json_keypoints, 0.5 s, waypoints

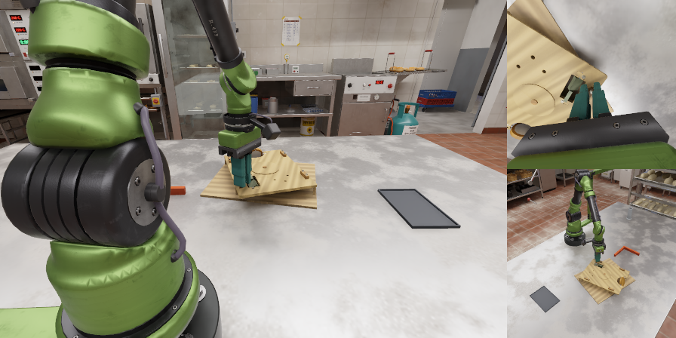R 315 -109 58, 0 0 -100, -82 57 0, 11. Camera -174 -122 314, 90 -2 -43, -3 -100 -1
{"arm": {"points": [315.3, -108.3, 177.8, 327.5, -117.5, 57.8, 302.0, -99.7, 57.9]}}

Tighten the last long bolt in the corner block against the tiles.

{"arm": {"points": [318.6, -109.0, 178.3, 333.9, -107.0, 58.3, 303.2, -111.9, 58.3]}}
